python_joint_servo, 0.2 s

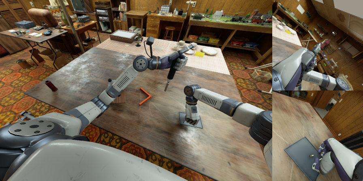R joints 73 23 -102 66 94 -102 -163, 510 -207 25, 0 0 -100, -89 -46 0, 9, tips 17 30 106, 18 64 108, 6 44 74, -10 40 66, -21 40 59. L joints 40 18 -29 108 77 -46 62, 533 -62 416, -26 -96 -4, -96 26 -4, 0, tips 65 -95 80, 23 -36 61, 5 -31 62, -11 -29 59, -28 -41 72. Torso joints 706. Base. Head 22 49. Camera 122 29 654, 60 24 -76, 37 -93 0
right.servo_j([1.279, 0.406, -1.785, 1.144, 1.645, -1.778, -2.845])
right.gripper.move(0.009)
right.move_thumb(0.017, 0.030, 0.106)
right.move_index(0.018, 0.064, 0.108)
right.move_middle(0.006, 0.044, 0.074)
right.move_ring(-0.010, 0.040, 0.066)
right.move_little(-0.021, 0.040, 0.059)
left.servo_j([0.701, 0.314, -0.504, 1.882, 1.340, -0.810, 1.075])
left.gripper.move(0.000)
left.move_thumb(0.065, -0.095, 0.080)
left.move_index(0.023, -0.036, 0.061)
left.move_middle(0.005, -0.031, 0.062)
left.move_ring(-0.011, -0.029, 0.059)
left.move_little(-0.028, -0.041, 0.072)
torso.move(0.706)
base.move(0.000, 0.000, 0.000)
head.move(0.384, 0.862)

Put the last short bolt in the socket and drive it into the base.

right.servo_j([1.270, 0.407, -1.785, 1.132, 1.642, -1.771, -2.848])
right.move_index(0.018, 0.063, 0.107)
right.move_little(-0.022, 0.039, 0.059)
left.servo_j([0.705, 0.316, -0.505, 1.883, 1.337, -0.814, 1.078])
left.move_index(0.022, -0.039, 0.059)
left.move_middle(0.005, -0.036, 0.056)
left.move_ring(-0.011, -0.033, 0.055)
left.move_little(-0.028, -0.041, 0.071)
head.move(0.382, 0.862)
